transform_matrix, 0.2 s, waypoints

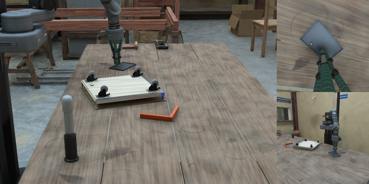R 477 454 31, 6 3 -100, 86 -50 3, 7. Base. Camera 611 -1843 649, -1 94 -33, 100 0 -1
matrix: 0.502 0.863 0.055 0.477 0.863 -0.504 0.033 0.454 0.056 0.031 -0.998 0.031; gripper: 0.007
base: 0.000 0.000 0.000

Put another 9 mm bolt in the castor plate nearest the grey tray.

matrix: 0.376 0.925 0.050 0.473 0.925 -0.378 0.040 0.456 0.055 0.031 -0.998 0.025; gripper: 0.009
base: 0.000 0.001 0.000
